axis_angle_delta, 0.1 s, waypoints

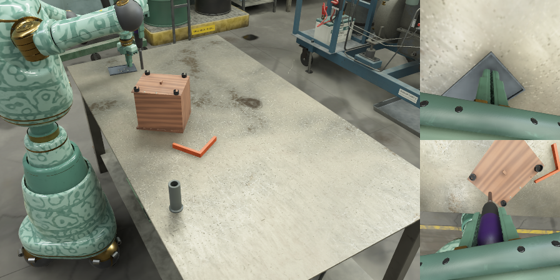R 436 -106 1157, 0 0 -100, 29 -96 0, 30. L 530 442 776, 0 0 -100, 45 -89 0, 3. Base. Camera 7 -1523 1711, 37 71 -59, 88 -47 -1

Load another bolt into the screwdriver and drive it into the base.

right position: 0.7 2.3 0.2; rotation: 0.10 0.03 0.99 3.5; gripper: 0.0
left position: -0.1 0.0 -0.1; rotation: -0.92 -0.15 -0.35 0.5; gripper: 0.6
base: 0.0 0.0 0.0
